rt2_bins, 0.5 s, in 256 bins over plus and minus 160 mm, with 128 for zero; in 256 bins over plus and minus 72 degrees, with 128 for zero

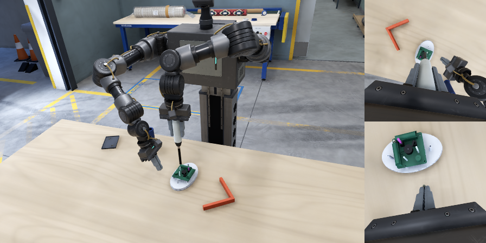R 532 -57 45, -1 37 -93, 100 3 1, 2. L 544 62 267, 0 0 -100, 17 -99 0, 30. Base. Camera 1323 507 865, -75 -40 -52, -43 90 -7

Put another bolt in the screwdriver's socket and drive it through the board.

0 152 117 146 190 130 127 255 151 59 128 128 128 150 208 128 128 128
